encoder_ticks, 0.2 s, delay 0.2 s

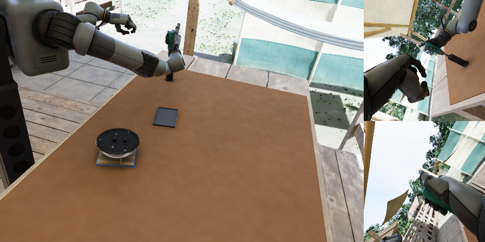R joints 57 35 -76 62 47 48 122, 706 1 1015, -15 93 32, 98 11 13, 0, tips 71 93 78, 24 39 89, 6 29 76, -12 27 70. L joints 15 55 -28 128 19 -41 13, 596 148 984, 64 -1 -77, -56 68 -48, 1, tips 17 -34 108, 25 -59 109, 6 -43 75, -13 -40 66. Torso joints 609. Base. Camera -310 -1148 1478, 61 57 -55, 73 -68 10
2700,2447,1185,2750,2584,2592,3438,0,71,93,78,24,39,89,6,29,76,-12,27,70,2224,2674,1733,3509,2263,1582,2201,1,17,-34,108,25,-59,109,6,-43,75,-13,-40,66,609,0,0,2048

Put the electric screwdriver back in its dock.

2687,2402,1161,2673,2576,2640,3440,0,66,96,79,24,38,81,6,30,69,-12,28,65,2223,2674,1734,3510,2262,1582,2201,1,17,-33,107,25,-59,109,6,-43,75,-13,-40,66,610,0,0,2048
